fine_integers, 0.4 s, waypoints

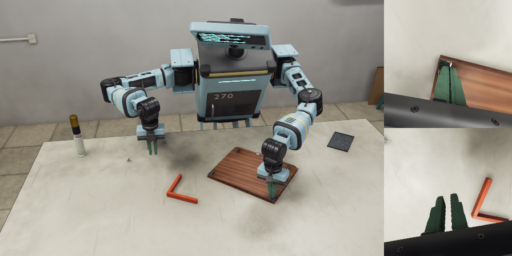R 430 -399 133, 0 0 -100, 1 100 0, 11. L 633 63 31, 4 4 -100, -62 -78 -6, 0. Base. Camera 1675 -310 995, -85 5 -52, 8 100 -3
43020,-39879,13306,113,31379,37,1064,63349,6299,3083,-29160,10151,-333,42,0,0,0

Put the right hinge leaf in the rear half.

43117,-39832,13291,230,31398,12,1064,62997,5907,2690,-29262,10264,-169,1373,-85,16,-1
